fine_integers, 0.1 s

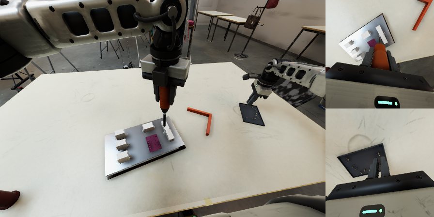R 496 -566 38, 0 0 -100, 88 -48 1, 8. L 375 -56 231, 1 0 -100, -49 -87 0, 34. Base. Head -8 46. Camera 120 -12 456, 69 -10 -72, -15 -99 0
49568,-56586,3796,26948,16048,22,832,37518,-5612,23081,30400,-7895,147,3438,0,0,0,-1462,8041

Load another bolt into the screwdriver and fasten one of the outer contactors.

49568,-56586,3896,26947,16048,22,916,37517,-5613,23277,30403,-7890,155,0,2,0,0,-1459,8041
